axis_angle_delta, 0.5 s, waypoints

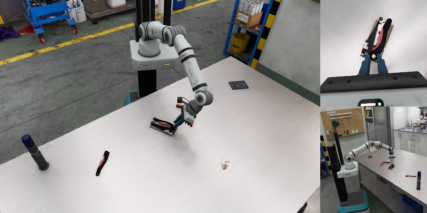R 727 64 56, -9 -53 -84, -98 18 0, 17. Base. Camera 1509 -167 979, -70 13 -70, 16 99 2

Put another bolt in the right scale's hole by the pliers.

position: 0.0 0.1 4.3; rotation: -0.22 0.64 -0.74 0.1
